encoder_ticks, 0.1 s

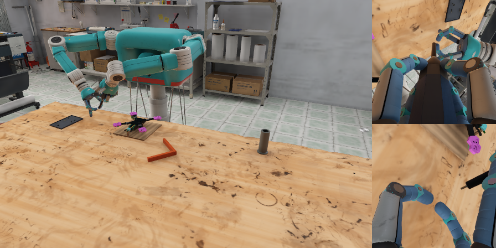R joints 69 67 -89 116 -83 27 -118, 413 -145 82, 12 65 -75, 98 -19 -2, 8, tips 0 -10 111, 92 0 112, 0 11 111, -93 0 112. L joints 87 30 -80 69 -44 65 -7, 476 -33 197, -32 -64 -70, 70 -66 27, 27, tips 0 20 122, 21 0 122, 0 -20 122, -20 0 122. Torso joints 417. Base. Camera 1450 790 635, -83 -34 -44, -38 93 0
2832,2805,1036,3362,1104,2351,707,8,0,-10,111,92,0,112,0,11,111,-93,0,112,3038,2394,1142,2837,1542,2782,1972,27,0,20,122,21,0,122,0,-20,122,-20,0,122,417,0,0,2048

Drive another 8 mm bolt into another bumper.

2843,2819,1020,3353,1108,2378,797,7,0,-10,111,95,0,110,0,11,111,-95,0,109,3073,2438,1118,2873,1511,2804,1932,13,-1,-6,106,-14,2,96,-2,15,95,15,2,96,420,0,0,2048
